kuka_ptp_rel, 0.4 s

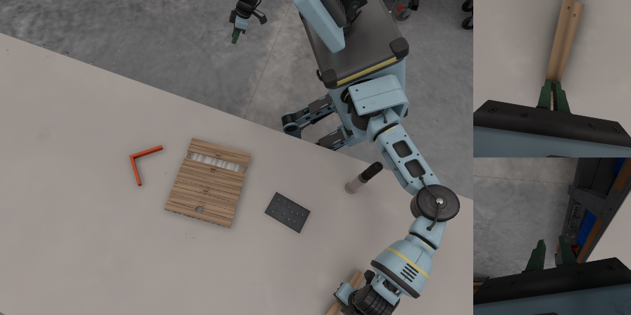R joints 144 65 -101 133 -91 85 79, 433 -271 928, 24 -1 -97, 19 98 4, 28. L joints 102 106 -91 68 103 -72 -2, 227 792 793, 0 0 -100, -61 79 0, 7. Torso joints 333. Base. Camera 610 707 1811, -10 -42 -90, -99 15 5

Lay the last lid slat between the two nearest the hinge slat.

R: PTP_REL {A1 -0.15, A2 -0.03, A3 -0.12, A4 0.02, A5 -0.16, A6 -0.12, A7 0.05}
L: PTP_REL {A1 2.51, A2 1.19, A3 3.33, A4 0.82, A5 -2.94, A6 -5.12, A7 0.64}
L: GRIP(0.0)
SET_torso({t1 1.1})
